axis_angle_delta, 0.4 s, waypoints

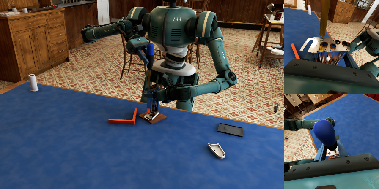R 433 34 317, 22 73 -64, 96 -27 2, 34. L 406 45 137, -38 -86 -34, -92 40 0, 75. Base. Camera 1423 456 670, -81 -37 -44, -42 91 1

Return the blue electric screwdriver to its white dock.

right position: 0.0 0.0 0.3; rotation: 0.88 -0.46 0.15 0.1; gripper: 0.0
left position: 0.0 0.0 0.0; rotation: 0.14 0.93 0.33 0.1; gripper: 7.2
base: 0.0 0.0 0.0
